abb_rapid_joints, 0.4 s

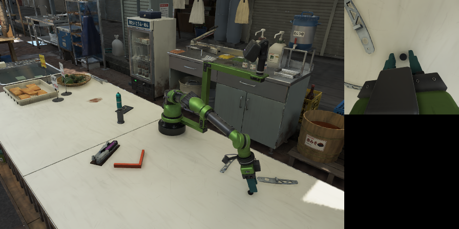R joints -59 68 37 46 -41 68 -58, 136 632 45, -17 30 -94, 87 50 0, 38. Camera 954 982 785, -62 -64 -45, -72 69 1
MoveAbsJ [-59.4,68.0,37.0,45.9,-41.1,68.1,-57.9], vmax, fine, tool0;
g_MoveTo 38.4;

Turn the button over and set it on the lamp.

MoveAbsJ [-58.0,70.6,39.8,46.9,-44.3,65.6,-56.2], vmax, fine, tool0;
